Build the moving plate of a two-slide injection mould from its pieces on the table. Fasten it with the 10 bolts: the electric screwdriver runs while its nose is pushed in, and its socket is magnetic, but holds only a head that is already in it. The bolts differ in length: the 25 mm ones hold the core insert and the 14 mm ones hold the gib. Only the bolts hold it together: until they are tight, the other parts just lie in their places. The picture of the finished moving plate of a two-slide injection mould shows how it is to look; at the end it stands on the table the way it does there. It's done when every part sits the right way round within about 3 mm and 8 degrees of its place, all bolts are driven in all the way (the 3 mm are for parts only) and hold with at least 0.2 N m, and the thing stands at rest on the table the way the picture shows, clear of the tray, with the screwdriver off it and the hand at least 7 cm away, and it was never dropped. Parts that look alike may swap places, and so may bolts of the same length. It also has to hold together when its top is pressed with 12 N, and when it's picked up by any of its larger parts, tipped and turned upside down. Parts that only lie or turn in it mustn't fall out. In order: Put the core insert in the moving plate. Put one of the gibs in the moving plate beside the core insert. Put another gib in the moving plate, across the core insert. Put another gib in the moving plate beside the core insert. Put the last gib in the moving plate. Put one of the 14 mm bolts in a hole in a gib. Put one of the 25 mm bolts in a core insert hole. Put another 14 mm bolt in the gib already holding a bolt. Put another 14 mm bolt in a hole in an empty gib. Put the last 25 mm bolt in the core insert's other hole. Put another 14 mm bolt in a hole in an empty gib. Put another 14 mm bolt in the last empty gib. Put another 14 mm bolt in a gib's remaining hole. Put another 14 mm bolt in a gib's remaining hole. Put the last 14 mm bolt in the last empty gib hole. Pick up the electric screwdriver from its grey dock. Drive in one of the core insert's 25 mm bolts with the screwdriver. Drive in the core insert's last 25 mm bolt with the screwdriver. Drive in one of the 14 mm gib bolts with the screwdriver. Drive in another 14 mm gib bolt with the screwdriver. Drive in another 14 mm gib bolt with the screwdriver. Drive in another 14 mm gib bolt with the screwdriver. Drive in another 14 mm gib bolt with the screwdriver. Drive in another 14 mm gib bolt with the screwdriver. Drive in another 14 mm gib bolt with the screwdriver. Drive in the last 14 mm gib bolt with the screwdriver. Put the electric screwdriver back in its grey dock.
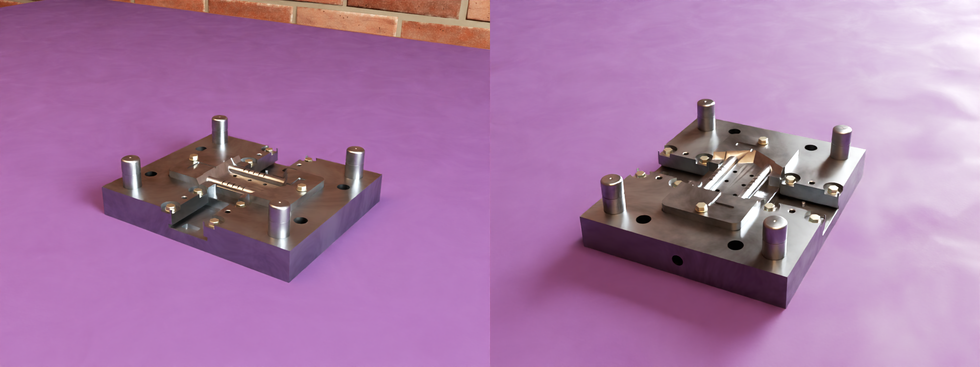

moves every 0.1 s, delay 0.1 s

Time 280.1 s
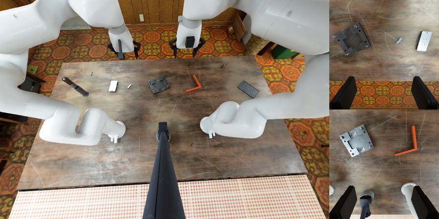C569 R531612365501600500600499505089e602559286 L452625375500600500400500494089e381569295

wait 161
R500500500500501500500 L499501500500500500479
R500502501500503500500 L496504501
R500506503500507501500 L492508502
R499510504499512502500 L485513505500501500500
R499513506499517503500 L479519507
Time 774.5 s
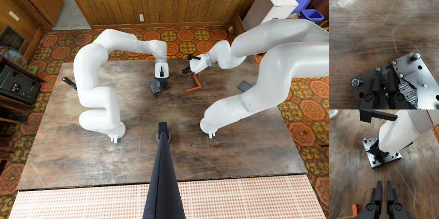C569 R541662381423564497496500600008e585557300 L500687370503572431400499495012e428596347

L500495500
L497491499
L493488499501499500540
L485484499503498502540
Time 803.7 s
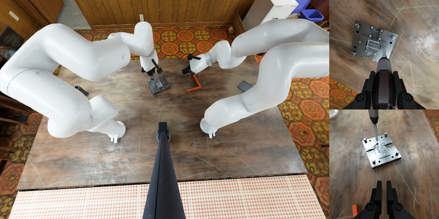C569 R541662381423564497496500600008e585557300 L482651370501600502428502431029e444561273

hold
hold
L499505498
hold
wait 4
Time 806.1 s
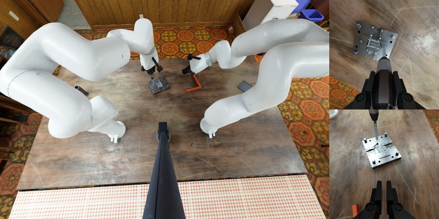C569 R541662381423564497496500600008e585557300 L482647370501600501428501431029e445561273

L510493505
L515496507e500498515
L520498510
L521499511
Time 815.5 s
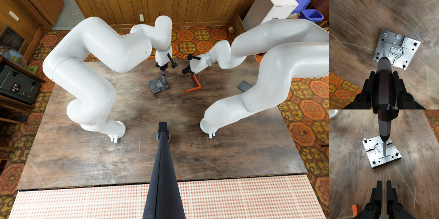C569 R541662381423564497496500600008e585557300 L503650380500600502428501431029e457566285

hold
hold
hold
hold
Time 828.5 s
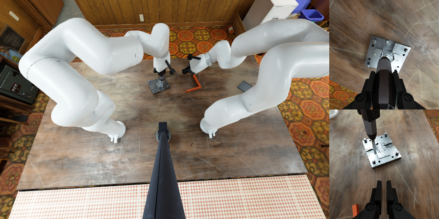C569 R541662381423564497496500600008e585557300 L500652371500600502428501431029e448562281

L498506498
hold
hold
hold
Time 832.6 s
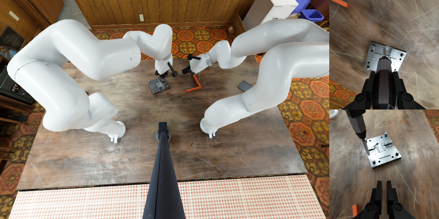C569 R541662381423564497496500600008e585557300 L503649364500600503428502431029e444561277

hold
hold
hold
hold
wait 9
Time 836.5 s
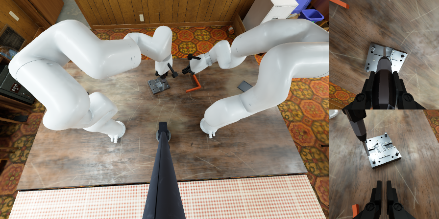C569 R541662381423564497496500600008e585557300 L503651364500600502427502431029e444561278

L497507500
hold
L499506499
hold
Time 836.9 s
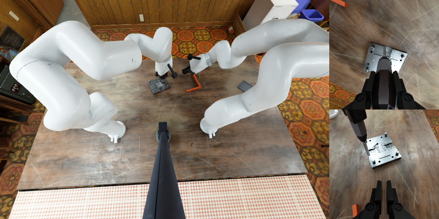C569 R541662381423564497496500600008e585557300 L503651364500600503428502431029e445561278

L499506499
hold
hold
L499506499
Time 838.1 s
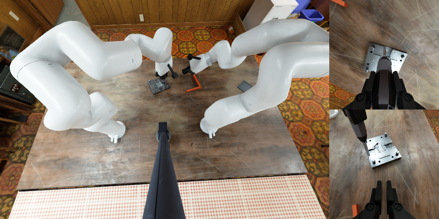C569 R541662381423564497496500600008e585557300 L503652364499600503428502431029e445561278

L498506499
hold
L499506499
hold
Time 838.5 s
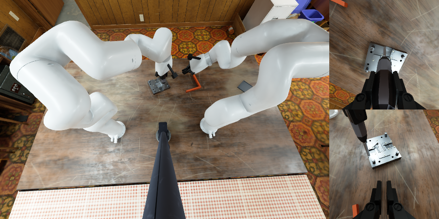C569 R541662381423564497496500600008e585557300 L503652364500600503428502431029e445561278

hold
hold
L499506499
hold
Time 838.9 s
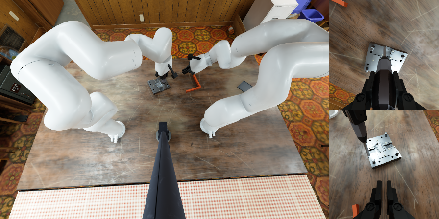C569 R541662381423564497496500600008e585557300 L503652364499600503428502431029e445561278

hold
L499506498
hold
hold
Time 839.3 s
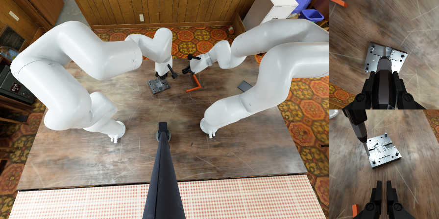C569 R541662381423564497496500600008e585557300 L503652364499600503428502431029e445561278

L499506499
hold
hold
L499506498
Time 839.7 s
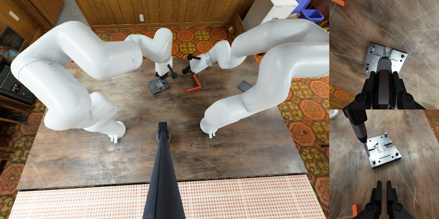C569 R541662381423564497496500600008e585557300 L503652364499600503428502431029e445561278

hold
L499506499
hold
L499506499
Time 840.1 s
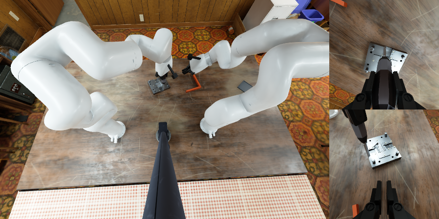C569 R541662381423564497496500600008e585557300 L503653364499600503428502431029e445561278

hold
hold
L499506499
hold
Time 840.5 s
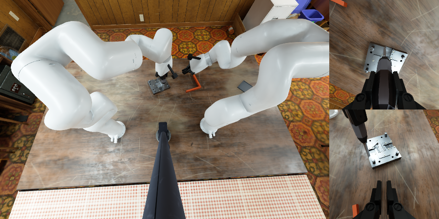C569 R541662381423564497496500600008e585557300 L503653364499600503428502431029e445561278

hold
hold
hold
hold
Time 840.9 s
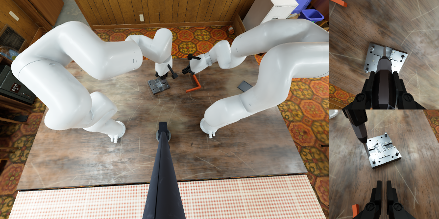C569 R541662381423564497496500600008e585557300 L503653364499600503428502431029e445561278

hold
hold
hold
hold
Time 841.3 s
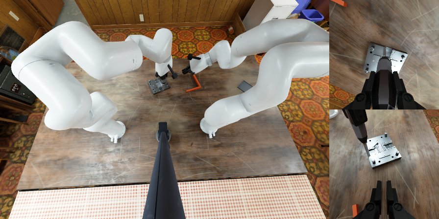C569 R541662381423564497496500600008e585557300 L503653364499600503428502431029e445561278

hold
L499504499
L499503499
L499500500e502501497
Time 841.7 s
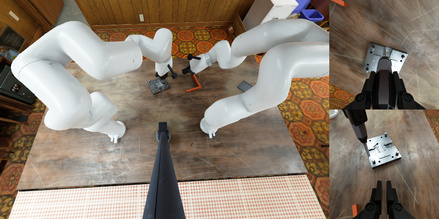C569 R541662381423564497496500600008e585557300 L503653364499600503428502431029e445561278

L500498500
L500496500
L500493500
L500490501
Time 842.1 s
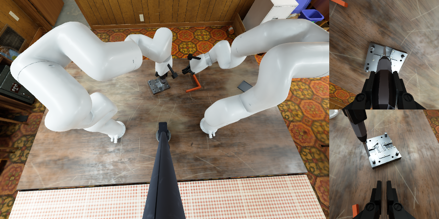C569 R541662381423564497496500600008e585557300 L503651364500600504428502431029e445561277

L498488501
L494493497
L489495495
L485497492
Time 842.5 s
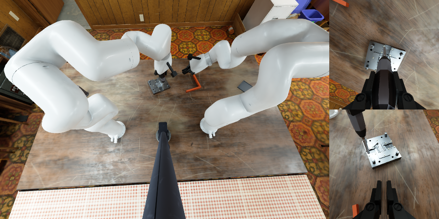C569 R541662381423564497496500600008e585557300 L500648363500600504428502431029e443561275

L484499491
L488500494
L492501497
L497501499
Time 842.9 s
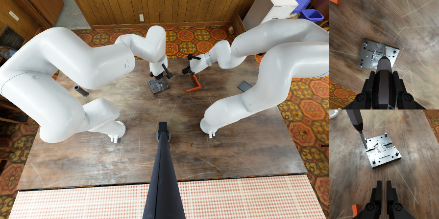C569 R541662381423564497496500600008e585557300 L495648360500600504428502431029e442561269

L499502499
hold
L500500500
hold
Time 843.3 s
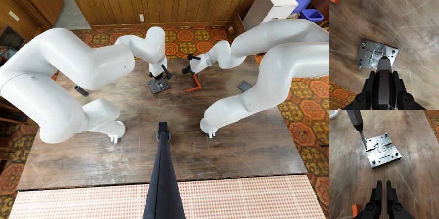C569 R541662381423564497496500600008e585557300 L495649360499600503428502431029e442561269

hold
hold
hold
hold
hold
hold
hold
L500500500
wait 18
L499500501
L499501501
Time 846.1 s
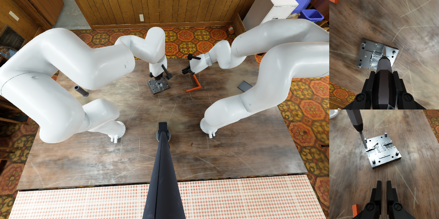C569 R541662381423564497496500600008e585557300 L495649360499600504427502431029e442561269

L499502501
L500502500
L500502500
L500503500
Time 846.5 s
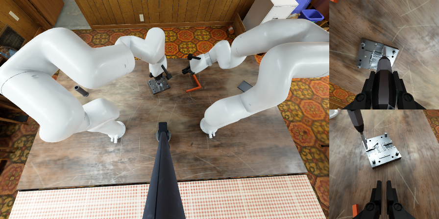C569 R541662381423564497496500600008e585557300 L495650361499600503428502431029e442561270

L500504499
L499505499
L499506498
L499506498
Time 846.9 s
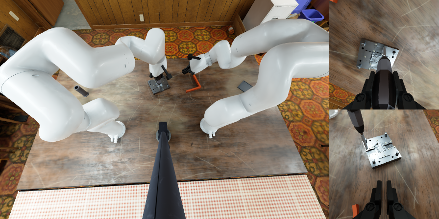C569 R541662381423564497496500600008e585557300 L495650361500600503428502431029e442561270

L498507498
hold
L497507498
L497507499
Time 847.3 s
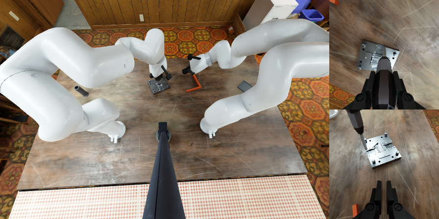C569 R541662381423564497496500600008e585557300 L495651360501600502427502431029e441560271

L497508500
hold
L500508497
hold
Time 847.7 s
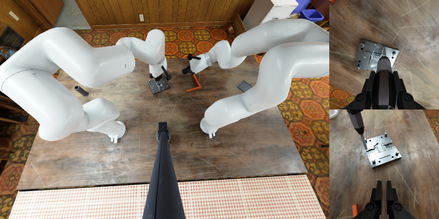C569 R541662381423564497496500600008e585557300 L495652360499600503427502431029e442561271

hold
hold
hold
hold
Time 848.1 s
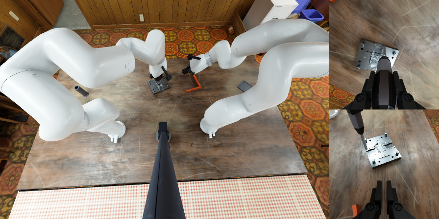C569 R541662381423564497496500600008e585557300 L495652360499600503427502431029e442561271

hold
L499506499
hold
hold
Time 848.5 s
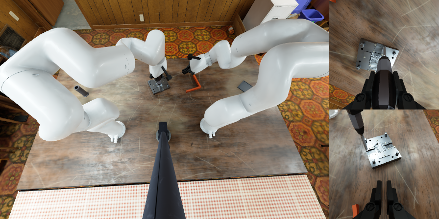C569 R541662381423564497496500600008e585557300 L495652360499600503427502431029e442561271

hold
L499506498
hold
hold
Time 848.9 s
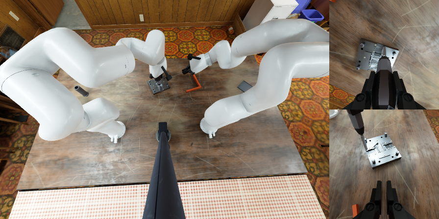C569 R541662381423564497496500600008e585557300 L495652360499600503427502431029e442561271

hold
hold
hold
hold
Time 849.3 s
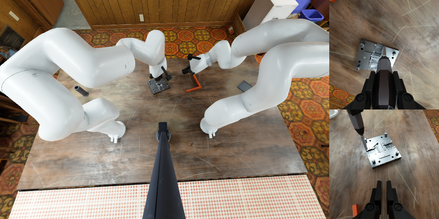C569 R541662381423564497496500600008e585557300 L495652360499600503427502431029e442561271

L500506499
hold
hold
L499506498
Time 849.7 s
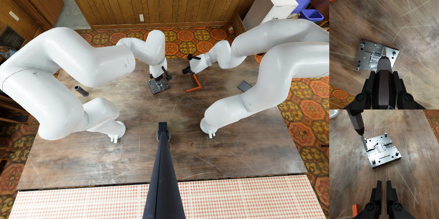C569 R541662381423564497496500600008e585557300 L495652360499600503427501431029e442561271

hold
hold
hold
hold
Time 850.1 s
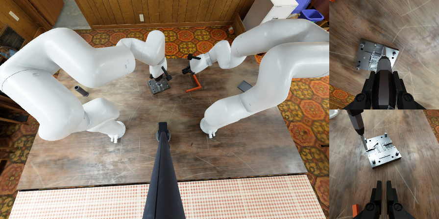C569 R541662381423564497496500600008e585557300 L495652360499600503427502431029e442561271

hold
hold
hold
hold
